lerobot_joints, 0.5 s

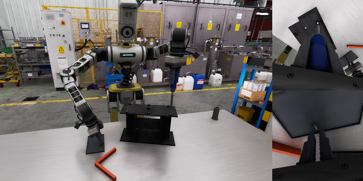R joints 64 40 -91 66 99 -58 -71, 504 -220 32, 0 34 -94, -100 1 1, 9. L joints 106 15 -95 46 103 -100 61, 580 146 380, -2 -1 -100, 49 -87 0, 29. Torso joints 464. Base. Camera 1197 -186 570, -92 21 -34, 22 97 1
{"right_j1.pos": 63.5, "right_j2.pos": 39.9, "right_j3.pos": -90.7, "right_j4.pos": 65.7, "right_j5.pos": 98.7, "right_j6.pos": -57.7, "right_j7.pos": -70.6, "right_grip.pos": 8, "left_j1.pos": 105.8, "left_j2.pos": 14.8, "left_j3.pos": -95.2, "left_j4.pos": 46.0, "left_j5.pos": 102.5, "left_j6.pos": -100.1, "left_j7.pos": 61.4, "left_grip.pos": 26, "t1.pos": 464.3, "forward.pos": 0.0, "left.pos": 0.0, "turn_left.pos": 0.0}

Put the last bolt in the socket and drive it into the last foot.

{"right_j1.pos": 62.5, "right_j2.pos": 38.7, "right_j3.pos": -91.0, "right_j4.pos": 63.5, "right_j5.pos": 99.0, "right_j6.pos": -56.5, "right_j7.pos": -71.9, "right_grip.pos": 9, "left_j1.pos": 105.9, "left_j2.pos": 14.8, "left_j3.pos": -95.2, "left_j4.pos": 46.1, "left_j5.pos": 102.6, "left_j6.pos": -100.2, "left_j7.pos": 61.4, "left_grip.pos": 0, "t1.pos": 464.0, "forward.pos": 0.0, "left.pos": 0.0, "turn_left.pos": 0.0}
